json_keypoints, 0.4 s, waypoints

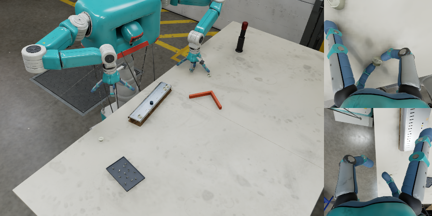R 340 -291 139, 0 0 -100, 80 -59 0, 30, tips 0 -22 111, 95 0 110, 0 22 111, -96 0 108. L 339 264 -1, 1 0 -100, 49 -87 0, 22, tips 0 18 111, 94 0 110, 0 -18 111, -96 0 109. Base. Camera 1307 -829 1091, -54 47 -70, 66 75 0
{"right": {"points": [340.3, -291.2, 259.5, 320.4, -276.5, 139.5, 360.3, -306.0, 139.5], "thumb": [0.0, -21.5, 111.3], "index": [95.1, 0.0, 109.6], "middle": [0.0, 21.5, 111.3], "ring": [-96.0, 0.0, 108.5]}, "left": {"points": [338.0, 264.5, 118.6, 349.0, 245.9, -1.4, 328.3, 283.0, -1.5], "thumb": [0.0, 17.5, 110.7], "index": [94.3, 0.0, 110.3], "middle": [0.0, -18.4, 110.6], "ring": [-95.8, 0.0, 108.8]}, "base": [0.0, 0.0, 0.000]}

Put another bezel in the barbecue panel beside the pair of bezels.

{"right": {"points": [340.9, -290.9, 259.5, 321.1, -276.4, 139.5, 360.7, -305.7, 139.6], "index": [96.3, 0.0, 109.0], "middle": [0.0, 21.9, 111.2], "ring": [-96.1, 0.0, 108.4]}, "left": {"points": [337.6, 265.3, 114.8, 346.6, 249.7, -5.2, 328.9, 281.1, -5.2], "thumb": [0.0, 14.5, 109.9], "index": [95.9, 0.0, 108.8], "middle": [0.0, -13.4, 108.9], "ring": [-94.8, 0.0, 109.8]}, "base": [0.0, 0.0, -0.001]}
